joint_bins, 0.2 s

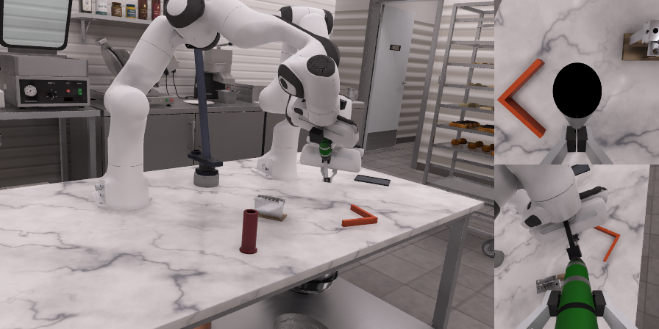R joints 79 29 -57 105 66 79 -104, 536 46 1037, -33 56 -76, 94 27 -21, 35. L joints 27 5 1 153 36 12 -67, 462 173 882, 12 -21 -97, -86 -50 0, 2. Camera 1328 -910 1257, -74 62 -25, 63 77 6

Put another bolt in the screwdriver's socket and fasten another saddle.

129 128 127 128 128 127 142 1 130 125 126 126 117 132 139 0
